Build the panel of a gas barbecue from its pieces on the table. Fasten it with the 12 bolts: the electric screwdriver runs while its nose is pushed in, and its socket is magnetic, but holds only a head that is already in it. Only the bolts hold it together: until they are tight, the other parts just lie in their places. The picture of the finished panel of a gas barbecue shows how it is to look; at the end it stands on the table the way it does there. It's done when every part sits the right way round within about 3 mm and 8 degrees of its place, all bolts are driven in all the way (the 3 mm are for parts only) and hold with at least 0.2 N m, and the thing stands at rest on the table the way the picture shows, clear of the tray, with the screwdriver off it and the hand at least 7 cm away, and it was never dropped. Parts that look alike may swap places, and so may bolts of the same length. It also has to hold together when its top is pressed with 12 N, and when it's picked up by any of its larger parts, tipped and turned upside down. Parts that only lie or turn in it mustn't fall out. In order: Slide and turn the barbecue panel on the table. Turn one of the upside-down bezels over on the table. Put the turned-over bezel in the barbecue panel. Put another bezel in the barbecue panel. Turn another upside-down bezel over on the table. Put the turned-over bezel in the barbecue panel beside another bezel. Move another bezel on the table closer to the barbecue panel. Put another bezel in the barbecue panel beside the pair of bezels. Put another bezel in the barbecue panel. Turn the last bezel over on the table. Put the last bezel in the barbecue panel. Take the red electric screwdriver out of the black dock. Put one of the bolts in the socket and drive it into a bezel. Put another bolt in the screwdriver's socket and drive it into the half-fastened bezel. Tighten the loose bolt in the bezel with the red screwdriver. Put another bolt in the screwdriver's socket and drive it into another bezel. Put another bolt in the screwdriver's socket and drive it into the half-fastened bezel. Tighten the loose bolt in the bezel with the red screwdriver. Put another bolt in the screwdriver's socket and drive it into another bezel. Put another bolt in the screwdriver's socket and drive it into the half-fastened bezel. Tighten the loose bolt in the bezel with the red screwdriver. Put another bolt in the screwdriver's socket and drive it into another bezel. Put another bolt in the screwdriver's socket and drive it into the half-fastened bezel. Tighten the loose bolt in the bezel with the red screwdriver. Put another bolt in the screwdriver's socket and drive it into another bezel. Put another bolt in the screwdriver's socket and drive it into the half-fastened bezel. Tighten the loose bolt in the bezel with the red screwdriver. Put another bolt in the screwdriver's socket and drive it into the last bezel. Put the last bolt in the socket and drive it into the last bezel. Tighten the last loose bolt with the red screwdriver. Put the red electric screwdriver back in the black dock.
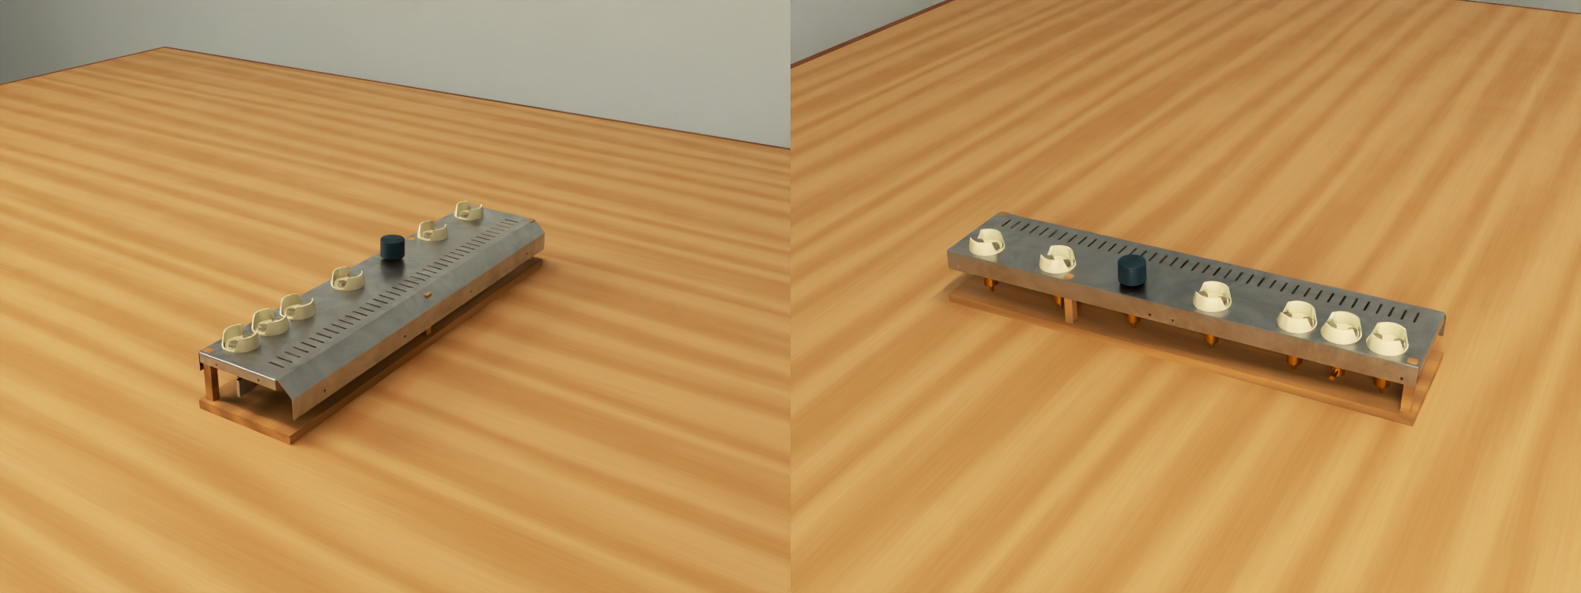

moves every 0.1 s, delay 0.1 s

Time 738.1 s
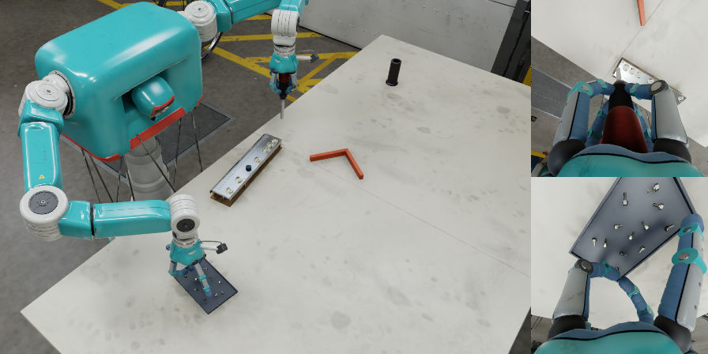C544 R455764434495600496424493436004t500491611i592500612m500508611r407500612e387699425 L517714566500600501570500428022t500519620i518500620m500483620r482500620e524666638

Li474505482m499522486r527505481
Li474505482m499522486r527505481
Li474505482m499522486r527505481
Li474505482m499522486r527505481
Li474505482m499522486r527505481
Li474505482m499522486r527505481
Li474505482m499522486r527505481
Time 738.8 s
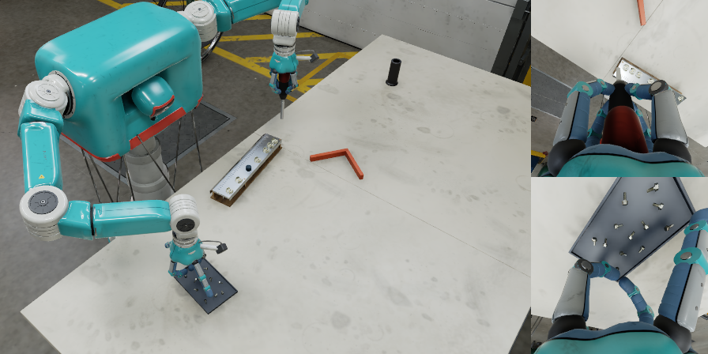C544 R455764434495600496424493436004t500491611i596500608m500509611r404500608e387699425 L517714566500600501570500428022t500519620i518500620m500483620r482500620e524666638

Lt500480488i474505482m499522486r527505481
Li474505482m499522486r527505481
Li474505482m499522486r527505481
Li474505482m499522486r527505481
Li474505482m499522486r527505481
Li474505482m499522486r527505481
Li474505482m499522486r527505481
Li474505482m499522486r527505481
Li474505482m499522486r527505481
Li474505482m499522486r527505481
Li474505482m499522486r527505481
Li474505482m499522486r527505481
Li474505482m499522486r527505481
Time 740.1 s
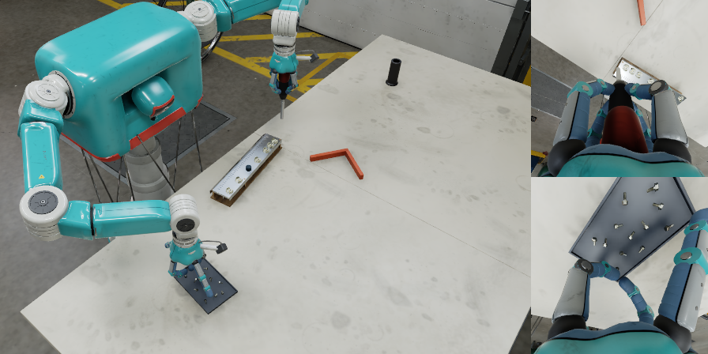C544 R455764434495600496424493436004t500491611i596500608m500509611r404500608e387699425 L517714566500600501570500428022t500519620i518500620m500483620r482500620e524666638

Li474505482m499522486r527505481
Li474505482m499522486r527505481
Li474505482m499522486r527505481
Li474505482m499522486r527505481
Li474505482m499522486r527505481
Li474505482m499522486r527505481
Li474505482m499522486r527505481
Li474505482m499522486r527505481
Li474505482m499522486r527505481
Li474505482m499522486r527505481
Li474505482m499522486r527505481
Li474505482m499522486r527505481
Li474505482m499522486r527505481
Li474505482m499522486r527505481
Li474505482m499522486r527505481
Li474505482m499522486r527505481
Li474505482m499522486r527505481
Li474505482m499522486r527505481
Li474505482m499522486r527505481
Li474505482m499522486r527505481
Li474505482m499522486r527505481
